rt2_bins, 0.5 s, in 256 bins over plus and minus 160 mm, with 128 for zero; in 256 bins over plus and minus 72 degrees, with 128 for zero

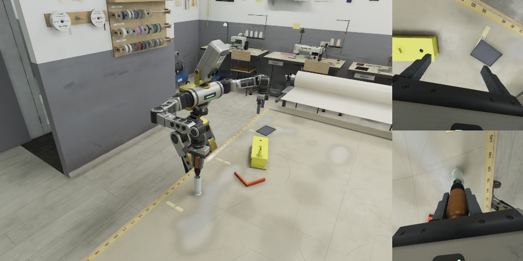R 472 -464 189, 0 1 -100, -97 -26 0, 33. L 351 271 248, 1 0 -100, -34 94 0, 108. Base. Camera 1244 -1223 982, -63 61 -48, 69 72 1

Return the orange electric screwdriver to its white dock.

0 128 128 125 128 128 128 255 128 128 128 128 128 128 5 128 128 128
